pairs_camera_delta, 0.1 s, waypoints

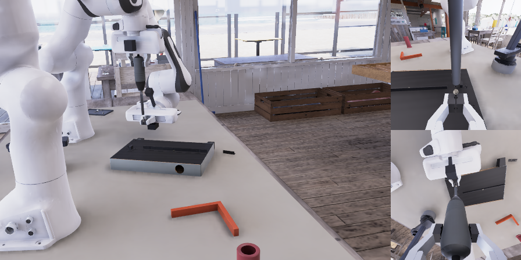R -195 -232 1246, 3 95 31, 89 12 -45, 38. L -185 -30 1322, -30 40 -87, -95 -6 30, 2. Camera 486, -4 -95 -31

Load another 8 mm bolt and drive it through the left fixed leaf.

R: position x=+0 y=+0 z=+0 rotation rx=-0.2 ry=-0.9 rz=-0.2 grip=-38 | L: position x=+0 y=+0 z=+0 rotation rx=+0.3 ry=+0.1 rz=+0.0 grip=+2
